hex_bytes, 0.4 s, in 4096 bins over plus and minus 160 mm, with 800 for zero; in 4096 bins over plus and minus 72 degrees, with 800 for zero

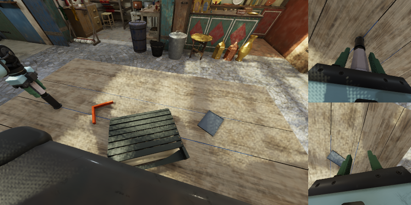R 508 288 116, 0 100 -1, 22 -1 -98, 46. L -644 404 420, -1 100 0, -21 0 98, 56. Base. Head 15 50. Camera 544, 0 77 64, 100 0 0

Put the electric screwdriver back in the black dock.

8008008008008008009477FC8025638008008007E5800800800800800
